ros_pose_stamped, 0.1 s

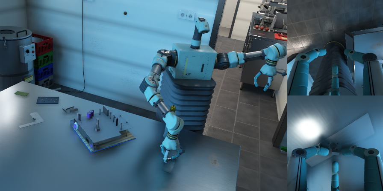R 609 -259 5, 1 0 -100, -8 -100 0, 37, tips 0 -27 133, 23 13 132, -23 13 132. L 356 371 361, -1 0 -100, 98 -17 -1, 55, tips 0 36 146, 31 -18 147, -31 -18 147. Base. Camera 1788 -714 1025, -87 20 -46, 16 98 11
right_pose: {position: {x: 0.6085, y: -0.2589, z: 0.0054}, orientation: {x: -0.999, y: 0.040, z: -0.004, w: 0.002}}
right_gripper: {position: 0.0373}
right_thumb: {thumb_x: 0.0000, thumb_y: -0.0267, thumb_z: 0.1326}
right_index: {index_x: 0.0229, index_y: 0.0130, index_z: 0.1324}
right_middle: {middle_x: -0.0234, middle_y: 0.0131, middle_z: 0.1324}
left_pose: {position: {x: 0.3559, y: 0.3709, z: 0.3605}, orientation: {x: -0.766, y: -0.642, z: 0.003, w: 0.001}}
left_gripper: {position: 0.0555}
left_thumb: {thumb_x: 0.0000, thumb_y: 0.0359, thumb_z: 0.1462}
left_index: {index_x: 0.0308, index_y: -0.0176, index_z: 0.1465}
left_middle: {middle_x: -0.0310, middle_y: -0.0180, middle_z: 0.1468}
base: {forward: 0.0000, left: 0.0000, turn_left: 0.000}

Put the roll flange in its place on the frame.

right_pose: {position: {x: 0.6079, y: -0.2593, z: 0.0010}, orientation: {x: -0.999, y: 0.040, z: -0.004, w: 0.002}}
right_gripper: {position: 0.0374}
right_thumb: {thumb_x: 0.0000, thumb_y: -0.0266, thumb_z: 0.1326}
right_index: {index_x: 0.0232, index_y: 0.0132, index_z: 0.1325}
right_middle: {middle_x: -0.0237, middle_y: 0.0131, middle_z: 0.1325}
left_pose: {position: {x: 0.3557, y: 0.3708, z: 0.3607}, orientation: {x: -0.766, y: -0.642, z: 0.003, w: 0.001}}
left_gripper: {position: 0.0557}
left_thumb: {thumb_x: 0.0000, thumb_y: 0.0358, thumb_z: 0.1461}
left_index: {index_x: 0.0310, index_y: -0.0182, index_z: 0.1459}
left_middle: {middle_x: -0.0312, middle_y: -0.0177, middle_z: 0.1469}
